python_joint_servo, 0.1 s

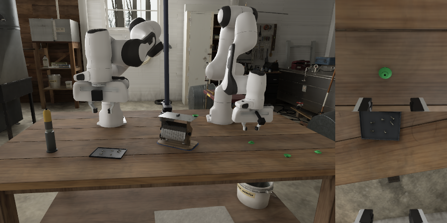R joints 77 52 -85 113 55 72 -18, 641 -301 249, 0 0 -100, 18 98 0, 46. L joints -12 4 7 161 -1 15 -5, 428 390 85, -1 -1 -100, 0 -100 1, 49. Camera 1491 -138 473, -96 9 -27, 9 100 1
right.servo_j([1.340, 0.899, -1.488, 1.969, 0.953, 1.259, -0.322])
right.gripper.move(0.046)
left.servo_j([-0.214, 0.075, 0.121, 2.813, -0.010, 0.253, -0.081])
left.gripper.move(0.049)

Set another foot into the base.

right.servo_j([1.341, 0.899, -1.488, 1.970, 0.953, 1.259, -0.321])
left.servo_j([-0.216, 0.143, 0.090, 2.803, -0.067, 0.190, -0.057])
